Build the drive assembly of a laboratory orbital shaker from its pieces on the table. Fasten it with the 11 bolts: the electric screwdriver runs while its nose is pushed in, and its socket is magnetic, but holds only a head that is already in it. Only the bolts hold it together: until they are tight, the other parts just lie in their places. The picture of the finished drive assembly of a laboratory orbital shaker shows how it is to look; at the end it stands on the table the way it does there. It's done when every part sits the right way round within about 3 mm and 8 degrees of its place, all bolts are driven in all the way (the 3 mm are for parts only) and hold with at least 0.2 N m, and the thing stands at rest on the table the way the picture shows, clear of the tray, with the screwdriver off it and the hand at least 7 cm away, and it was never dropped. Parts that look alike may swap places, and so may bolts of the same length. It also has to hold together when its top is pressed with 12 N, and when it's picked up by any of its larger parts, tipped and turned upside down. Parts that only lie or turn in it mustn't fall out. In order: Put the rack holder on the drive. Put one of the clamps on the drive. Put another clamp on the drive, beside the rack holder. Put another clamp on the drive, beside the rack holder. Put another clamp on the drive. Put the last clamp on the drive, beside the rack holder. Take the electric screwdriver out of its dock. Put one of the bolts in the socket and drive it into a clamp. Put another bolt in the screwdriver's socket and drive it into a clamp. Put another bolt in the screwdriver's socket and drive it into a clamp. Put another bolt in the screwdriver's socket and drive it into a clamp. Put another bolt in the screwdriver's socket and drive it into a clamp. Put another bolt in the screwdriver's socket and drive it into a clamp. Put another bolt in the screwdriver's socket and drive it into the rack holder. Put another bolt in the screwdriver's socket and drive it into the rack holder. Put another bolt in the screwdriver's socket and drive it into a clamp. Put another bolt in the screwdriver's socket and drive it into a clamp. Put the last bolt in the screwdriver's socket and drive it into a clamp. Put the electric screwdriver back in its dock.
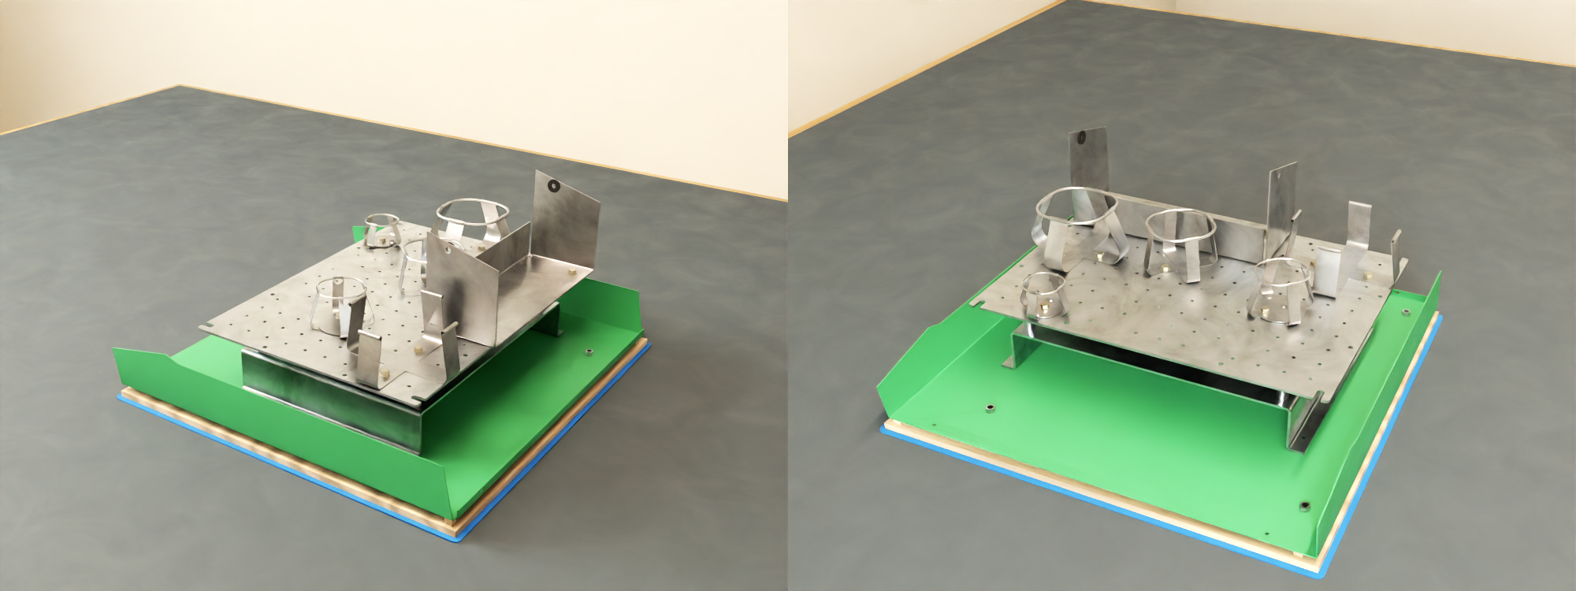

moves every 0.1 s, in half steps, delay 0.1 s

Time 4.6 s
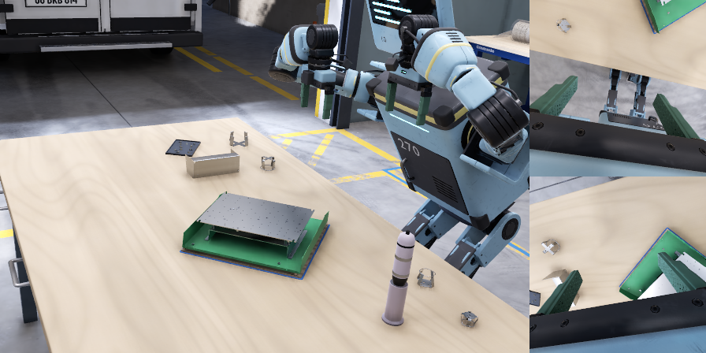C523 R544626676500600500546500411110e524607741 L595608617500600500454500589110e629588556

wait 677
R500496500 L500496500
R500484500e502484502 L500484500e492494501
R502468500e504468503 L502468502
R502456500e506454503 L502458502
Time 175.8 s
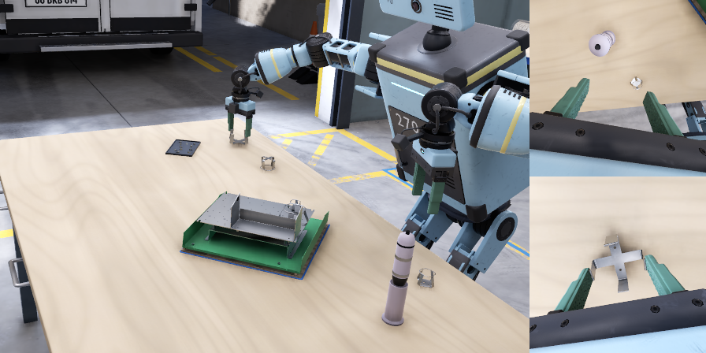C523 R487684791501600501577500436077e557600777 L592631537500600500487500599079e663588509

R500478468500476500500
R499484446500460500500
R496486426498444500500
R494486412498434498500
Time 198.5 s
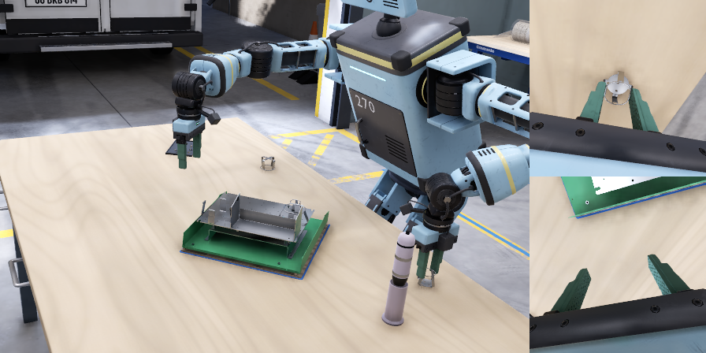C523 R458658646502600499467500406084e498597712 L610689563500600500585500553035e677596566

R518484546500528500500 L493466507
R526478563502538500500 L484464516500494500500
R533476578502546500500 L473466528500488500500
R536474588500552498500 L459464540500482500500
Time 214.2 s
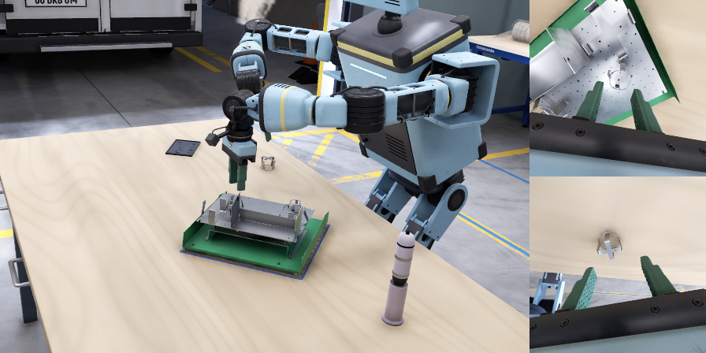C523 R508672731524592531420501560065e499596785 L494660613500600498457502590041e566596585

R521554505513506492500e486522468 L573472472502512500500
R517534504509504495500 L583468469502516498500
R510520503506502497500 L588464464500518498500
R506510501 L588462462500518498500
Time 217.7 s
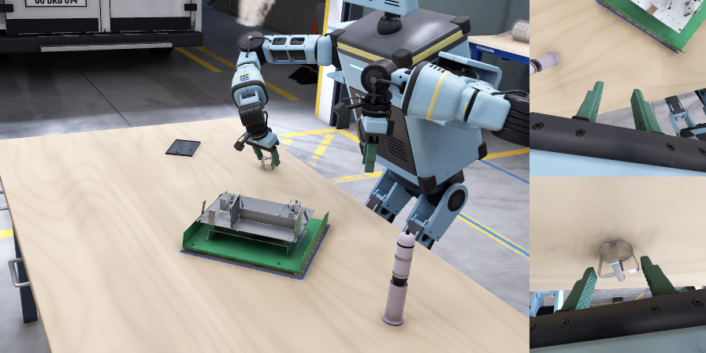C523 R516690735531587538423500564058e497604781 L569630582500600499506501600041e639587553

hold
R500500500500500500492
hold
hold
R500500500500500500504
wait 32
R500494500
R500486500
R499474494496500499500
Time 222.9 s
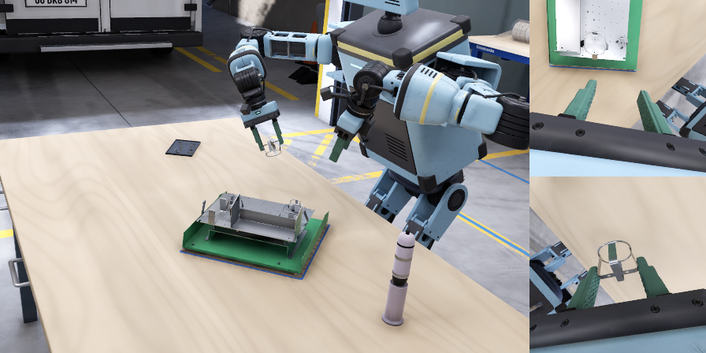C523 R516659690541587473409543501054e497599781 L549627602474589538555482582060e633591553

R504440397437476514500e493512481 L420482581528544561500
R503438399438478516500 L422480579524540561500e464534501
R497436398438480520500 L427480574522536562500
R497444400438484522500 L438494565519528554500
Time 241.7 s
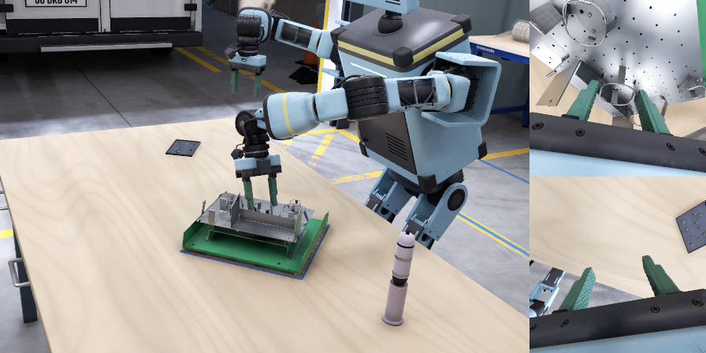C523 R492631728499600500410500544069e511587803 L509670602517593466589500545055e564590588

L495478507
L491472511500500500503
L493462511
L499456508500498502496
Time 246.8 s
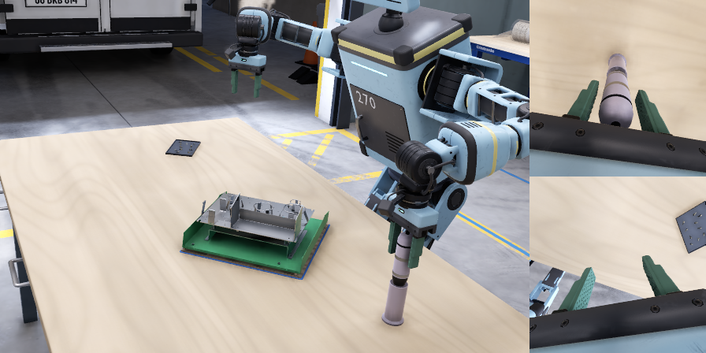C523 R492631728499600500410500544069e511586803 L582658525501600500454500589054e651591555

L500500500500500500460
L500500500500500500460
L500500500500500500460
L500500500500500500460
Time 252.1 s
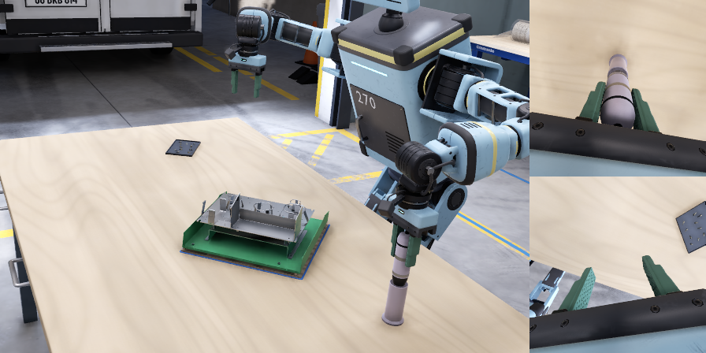C523 R492631728500600500410500544069e511586803 L582658525501600499454501589036e651591555

L500458500
L502442500
L501428504
L501424504
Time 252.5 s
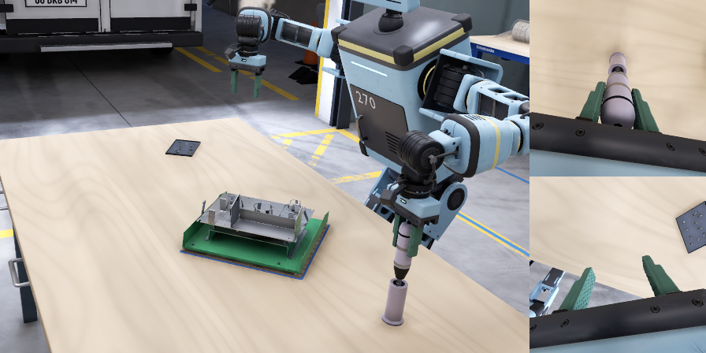C523 R492631728499600500410500544069e511586803 L582649525501600500454500589036e653590556

L500422500
L500426498e494480501
L500438498
L498452498
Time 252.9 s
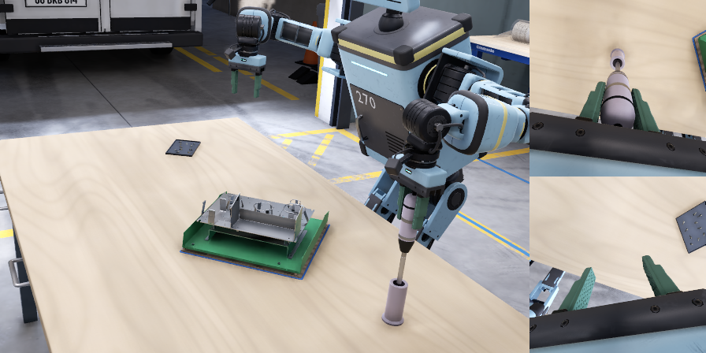C523 R492630728499600500410500544069e511585803 L582633525501600500454500589036e652586556

L500470498
L500478498
L500488500
hold
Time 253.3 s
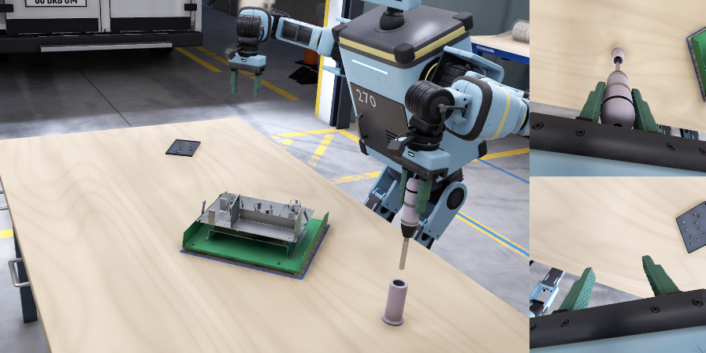C523 R492631728500600500410500544069e511585803 L582627525501600500454500589036e651586556

hold
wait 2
B500498500
B500493500
B500488500
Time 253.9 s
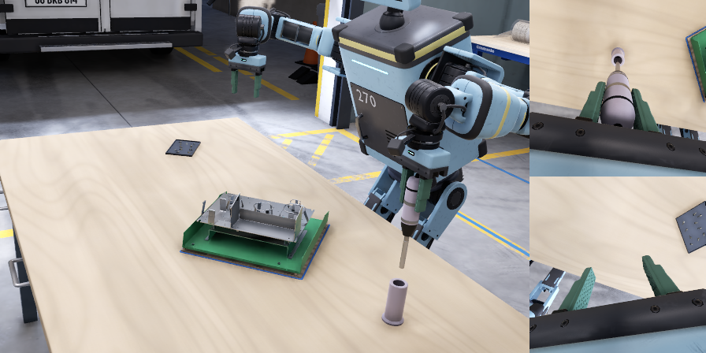C523 R492630729499600500410500544069e511585804 L582627525501600500454500589036e650586557

L499496504500500500500 B500482500
B500477500
B500473500
B499469499
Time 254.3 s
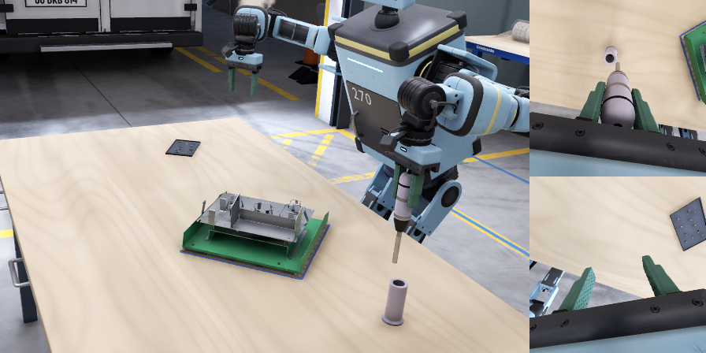C523 R488631736499600500410500544069e507585812 L578627532501600500454500589036e646586565

B499466499
B500465500
B500464500
B500464500
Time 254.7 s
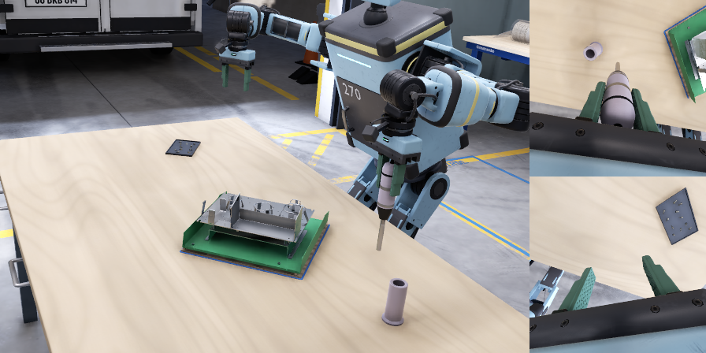C523 R482631750499600500410500544069e500585826 L571627546501600500454500589036e639586578

B500465500
B499467500
B499470499
B500473499
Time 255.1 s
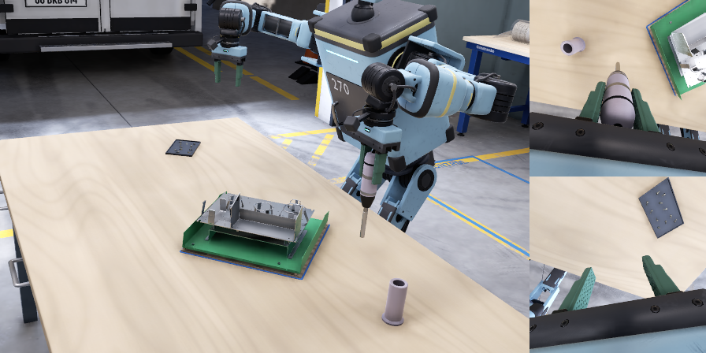C523 R475631763500600500410500544069e494585839 L564627559501600500454500589036e633586591

B500477500
B500481500
B500487500
B500493500
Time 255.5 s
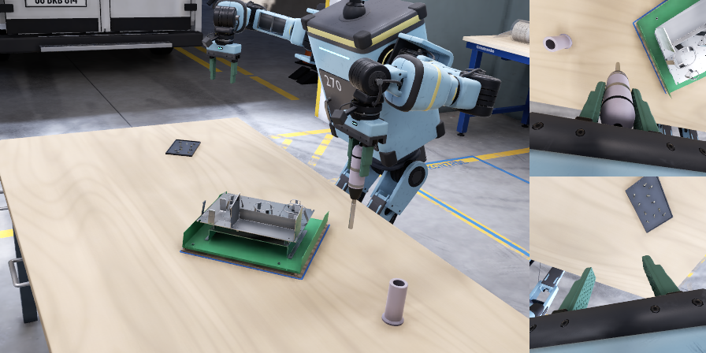C523 R471631772500600499410500544069e490585847 L560627568501600500454500589036e629586599

hold
hold
hold
hold
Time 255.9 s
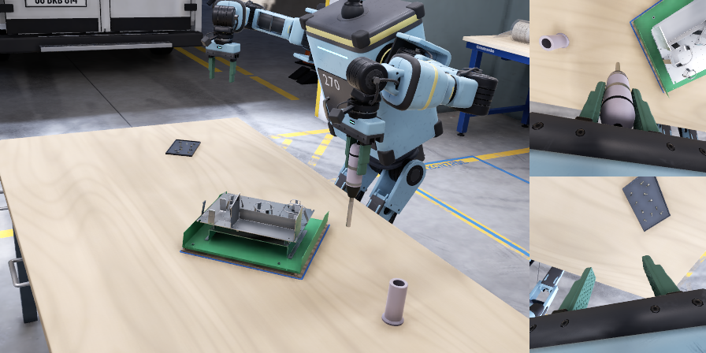C523 R470631772499600500410500544069e490585847 L560627568501600500454500589036e629586599

hold
hold
hold
hold
hold
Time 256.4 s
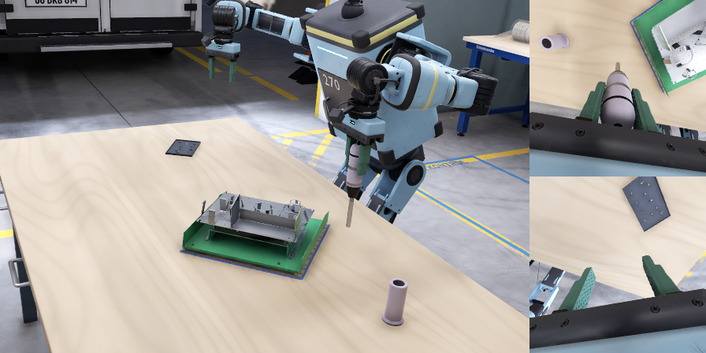C523 R470631772500600500410500544069e490585847 L560627569501600500454500589036e628586599

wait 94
R500500500500500500460
R498502500500504500460 L497496504
R496508501500510500460 L489494511
R494516499500522500460 L481492525
R492524497498536500470 L471492540
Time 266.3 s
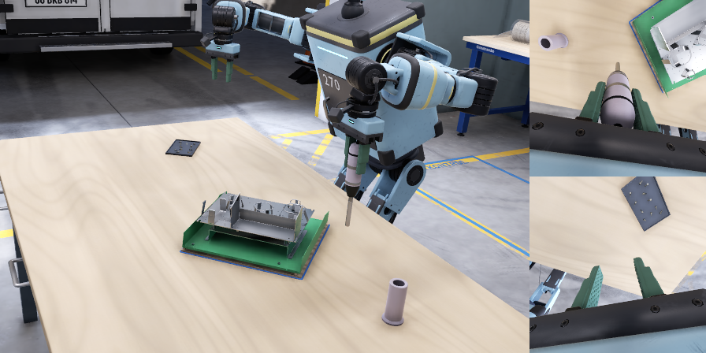C523 R470632772499600500413500549032e489586847 L558627570501600500454500589036e628585599

R486534498498550500500 L461492556
R478546501498564498500 L450490567
R474552501498572498500 L443488574
R474552499498576498500 L440486579
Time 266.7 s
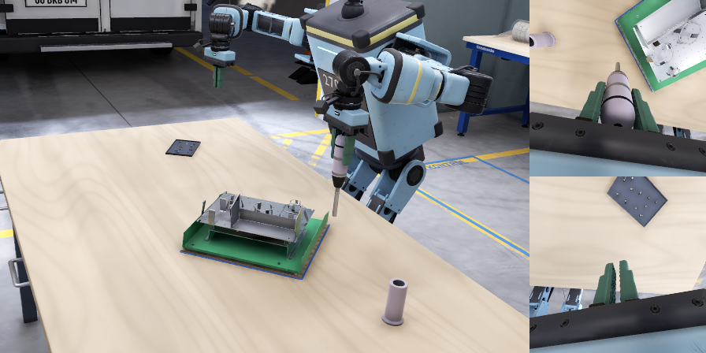C523 R466640772500600499440501580008e489589847 L549625583501600500454500589036e622584598

R473550497498578498500e495508495 L440484581e451478496
R476552499498580498500 L438484581
R476552499498578498500 L438482581
R478556499498578498500 L440482583
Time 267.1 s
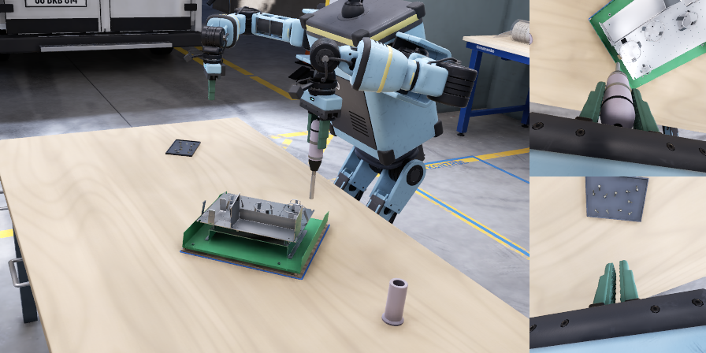C523 R461651772500600497495503600008e488591845 L536622600501600500454500589036e609580598

R477554497498580498500 L440478583e435472509
R477554497498580498500 L438480583
R475552497497580496500 L436482581
R476558501499580494500 L438488581500500500500e424480520
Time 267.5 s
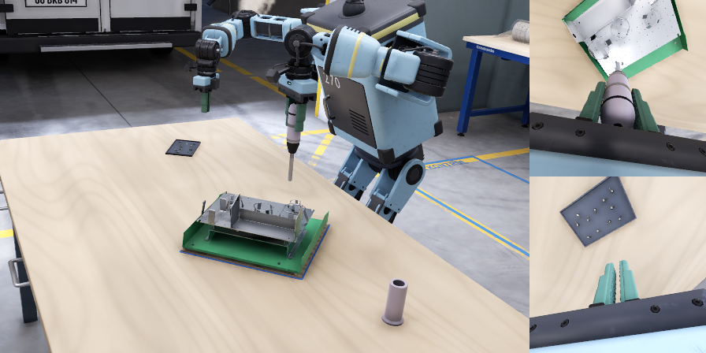C523 R456663771500600496551504586008e486594842 L523618618501600500454500589036e594575600

R472552500497578496500 L438482583
R473554497498578498500 L443482586
R478556499497576496500 L445490584e426480534
R476548499497572496500 L441484576
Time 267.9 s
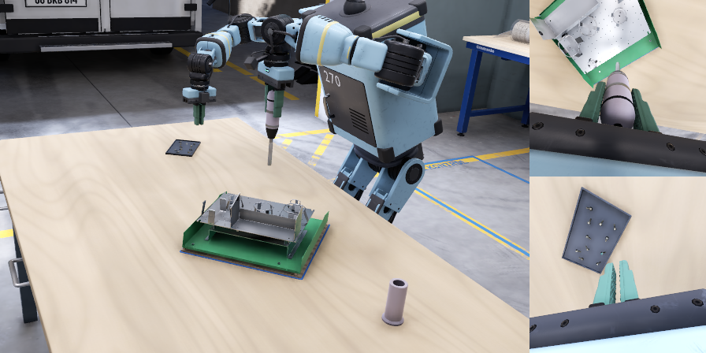C523 R450676771501600495590502543008e484598839 L510616636501600500454500589036e577570607

R478540499499562496500e489518489 L448488565
R484536498499548496500 L459496558e448490533
R490528497500532498500e493516495 L471494542
R492520497498518502500 L479480527499500504500e481476521
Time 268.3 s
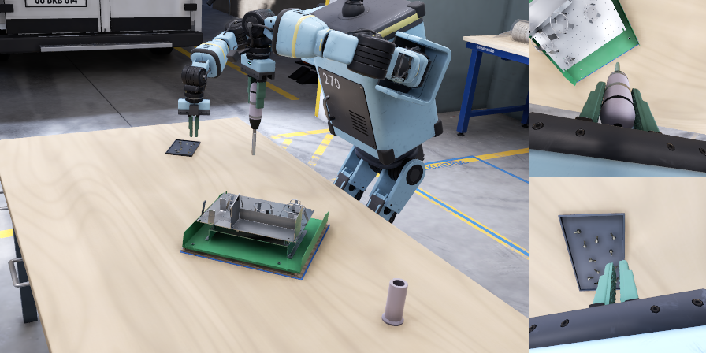C523 R445683770501600493600500502008e482600836 L499613650501600500454500589036e566567614

R507542505502508498500 L494512513
R494514497
R502522502
hold
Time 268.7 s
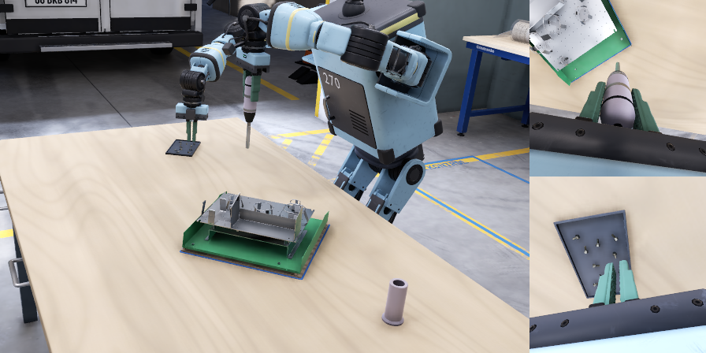C523 R445690770501600494600499496008e482603834 L497613653500600500454500589036e564567615

R500500500
hold
hold
hold
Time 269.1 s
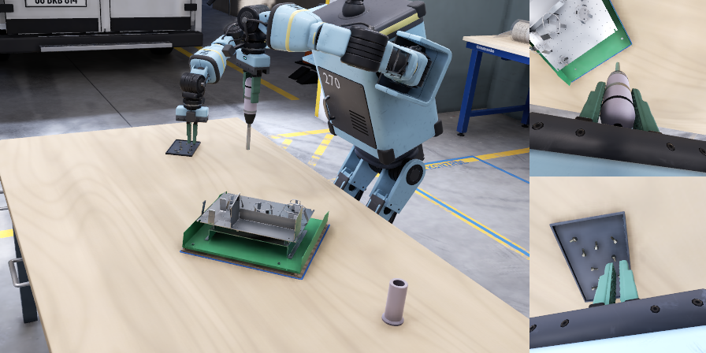C523 R445690770500600493600499496008e482603834 L497613653500600500454500589036e564567615

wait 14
R498502500
R496510499500502500500
R496516497500504500500
R497516494
R497512496
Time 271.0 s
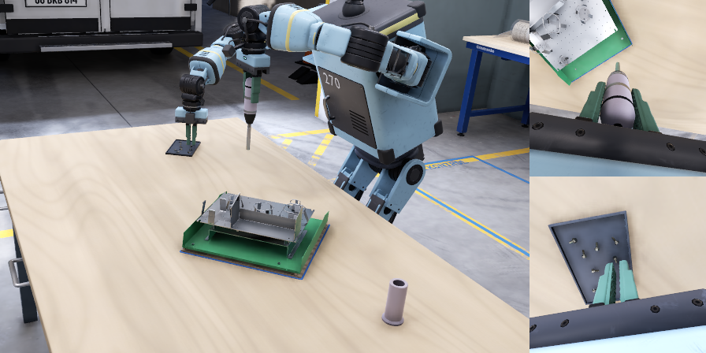C523 R444692770500600494600499495008e481605833 L497614653500600500454500589036e564567615

R498510498
R498508500
hold
hold
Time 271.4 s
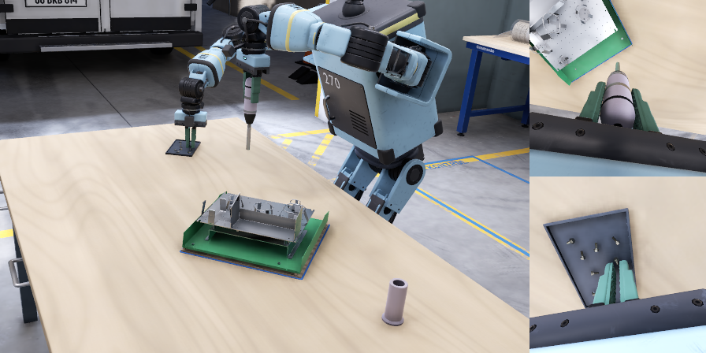C523 R444694770500600493600499495008e481606832 L497613653500600500454500589036e564567615

R502500500500500500503
R500500500500500500503
hold
R500500500500500500496
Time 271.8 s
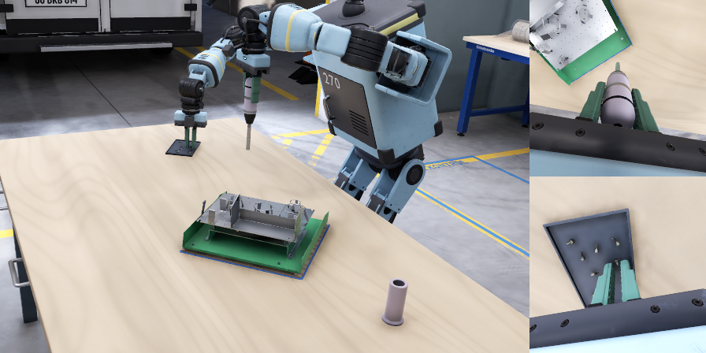C523 R444694769500600493600499495011e481606832 L497613653500600500454500589036e564567615

hold
R500500502
R501500506
R501500506
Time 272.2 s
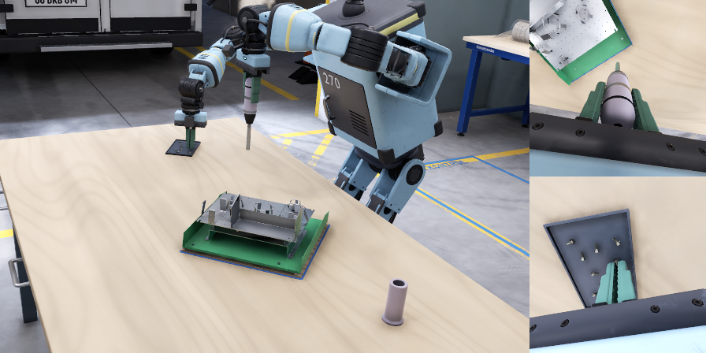C523 R444695770500600494600499495003e481606832 L497614653500600500454500589036e564567615

R501502504
R500504502
R500504502
R500504502500500500495
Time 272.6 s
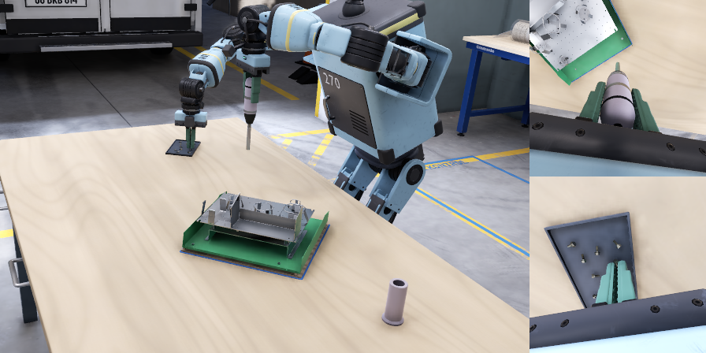C523 R444695770500600493600499495003e481606833 L498613653500600500454500589036e564567615

hold
hold
hold
hold
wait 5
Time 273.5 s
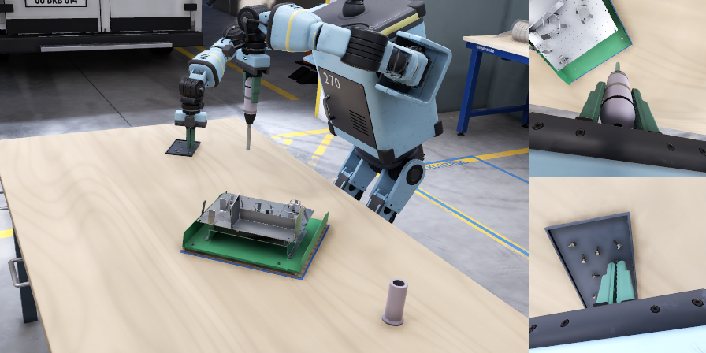C523 R444695770500600493600500495002e481606833 L498613653500600500454500589036e564567615

hold
hold
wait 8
R502498502
R502490502
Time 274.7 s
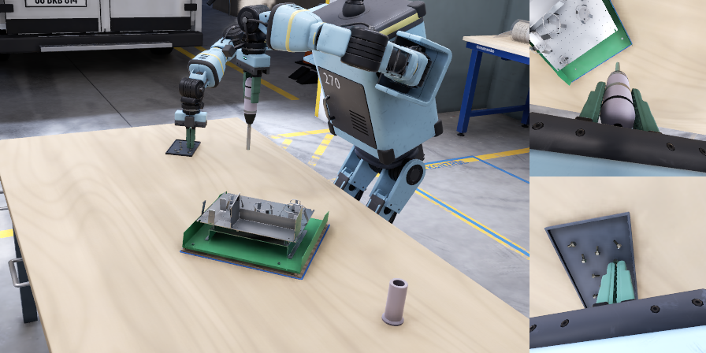C523 R444695771500600493600499495002e481606833 L498614653500600500454500589036e564567615

R503480494498496502500
R508476483496486503500
R514480468495472505500
R520484451491460507500
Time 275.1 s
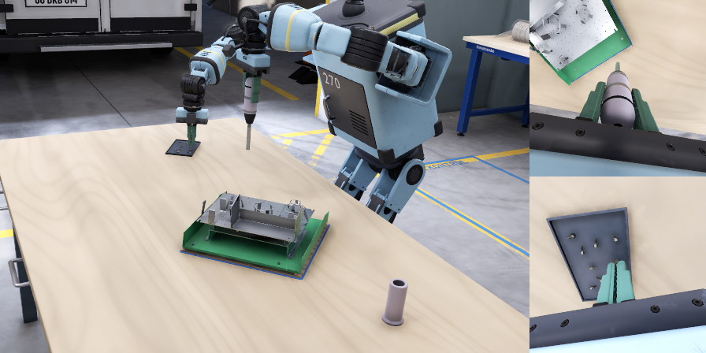C523 R446690767499600491600502506002e481604834 L498613653500600500454500589036e564567615

R526486436487446512500
R534484423484434514500e492496485
R542478418482428518500
R541474416485426520500
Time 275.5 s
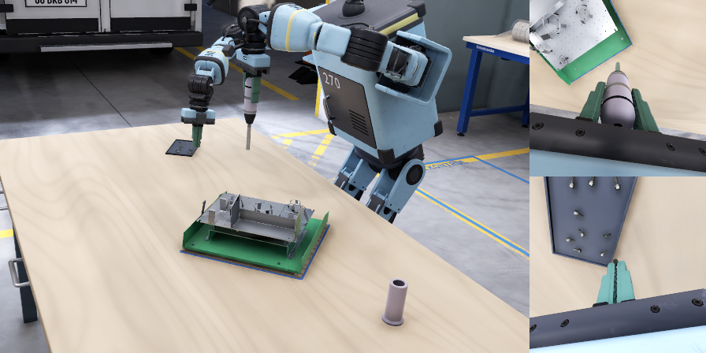C523 R453686751495598479586515549002e480604830 L497613653500600500454500589036e564567615

R545478413485424522500
R543478410485426524500
R540478408484426528500e483498460
R538476408484426532500
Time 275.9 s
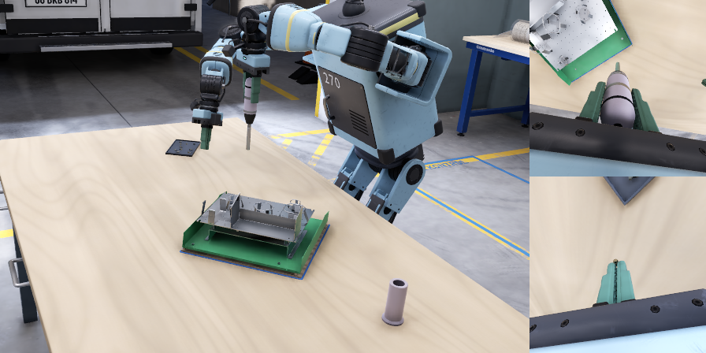C523 R462682732494593465542534584002e476605823 L497614653500600500454500589036e564567615

R537474412484428534500
R539474412487430536500
R541474412487432540500e485496446
R545474411485434542500
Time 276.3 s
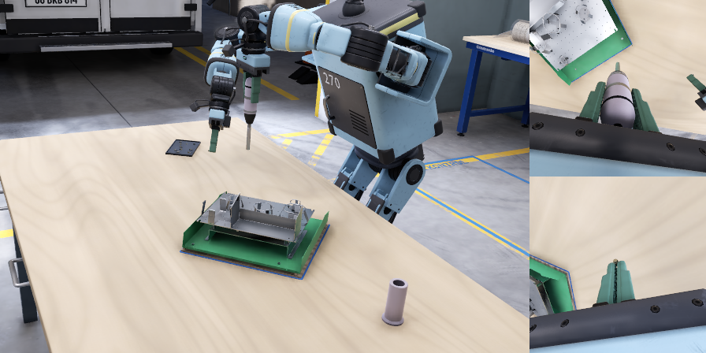C523 R470676712491587451483547587002e473604812 L497613653500600500454500589036e564567615

R543474410485436542500
R541478410488436546500e489496433
R537476412488438550500
R539476416486440550500
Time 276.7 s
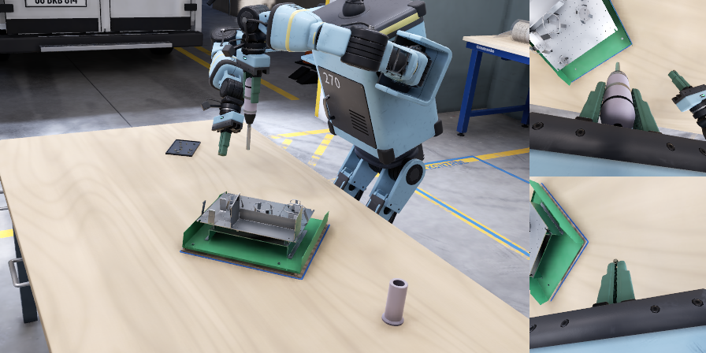C523 R479671693489578439431538561002e471604799 L497614653500600500454500589036e564567615

R543480416488442550500e497496430
R542484418488448550500
R535484429490456544500e504494439
R527484448493466535500
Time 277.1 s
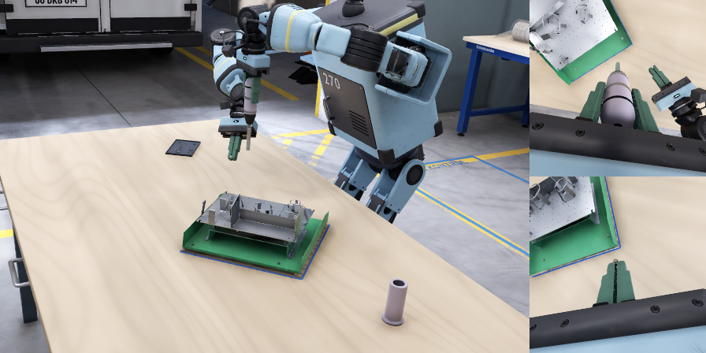C523 R487667676489569428404511526002e471603784 L498613653500600500454500589036e564567615

R516486468493476525500
R512492480496484515500
R505496491
hold
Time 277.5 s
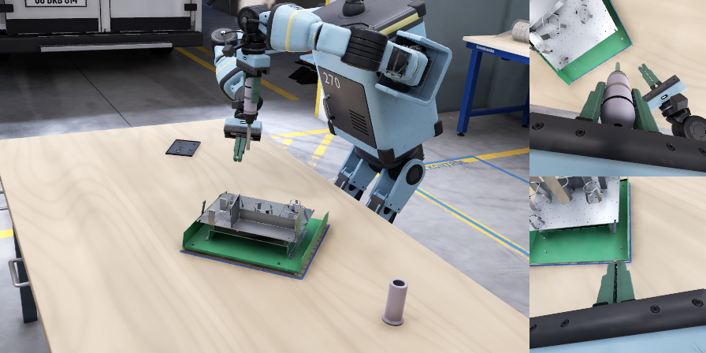C523 R490665670490565425401499513002e471602780 L497614653500600500454500589036e564567615

hold
hold
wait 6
L496502501504500499500
L490508503510500499500
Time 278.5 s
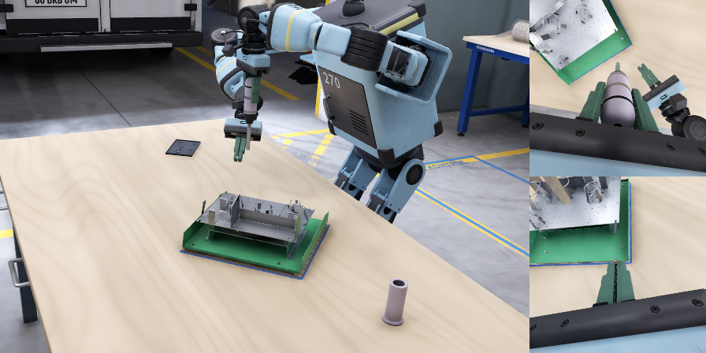C523 R490665671490565425401499513002e471602780 L497614653500600500454500589036e564567615

L478520503522502497500
L468532500532504498500
L461538497536504497500
L461536495536502497500
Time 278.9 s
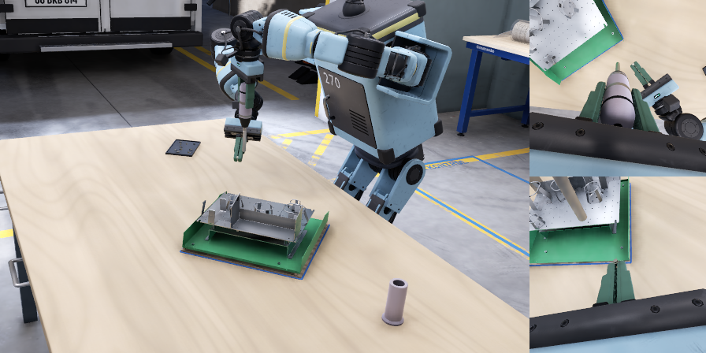C523 R490665671490565425401499513002e471602780 L492619653502598518455485588036e561575615

L471532498528502498500
L484528502518502500500
L495520507
L499512508502500500500
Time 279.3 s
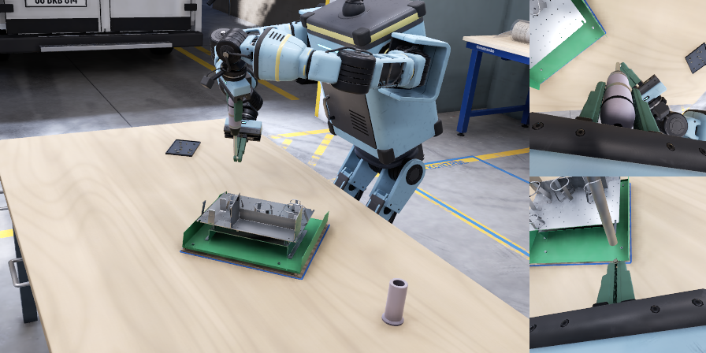C523 R490665670490565425401499513002e471602780 L487626653504593536456469585036e559582615

L501506506
hold
hold
hold
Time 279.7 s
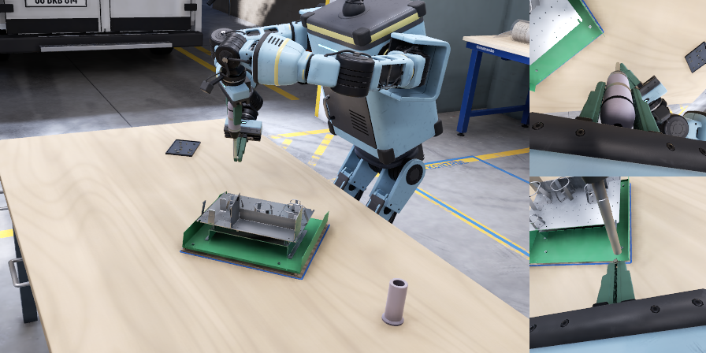C523 R490665670490565425401499513002e471602780 L487628654504593536456469585036e559583615

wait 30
L502498502
L505498505
L505496507
L507496509
